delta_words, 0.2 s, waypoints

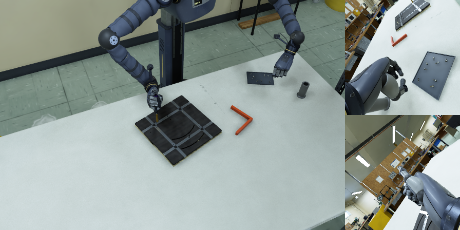R -27 1154 1043, 79 -15 -60, -62 -19 -76, 0, tips 66 95 80, 21 34 65, 5 30 59, -11 26 54, -28 40 71. L 568 1295 1366, 0 100 0, 61 0 79, 1, tips 18 -35 106, 19 -59 108, 7 -43 74, -10 -40 66, -22 -39 59. Base. Camera 1369, 0 77 64, 100 0 0

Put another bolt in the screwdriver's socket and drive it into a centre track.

R down 4 tipaway 0t498501500i500500498m500502500r501501498l500500499 L away 1 close 1t500500500i500500500m500499500r500500500l500500500
